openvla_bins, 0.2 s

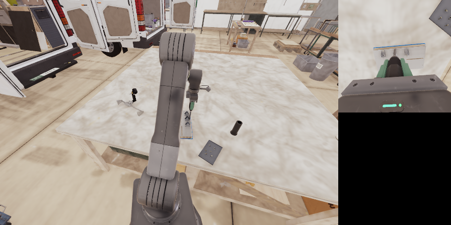R 154 -45 887, 1 73 68, -5 68 -73, 32. Base. Camera 736, 0 -73 -68

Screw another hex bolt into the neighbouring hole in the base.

129 129 128 128 128 128 53 128 128 128
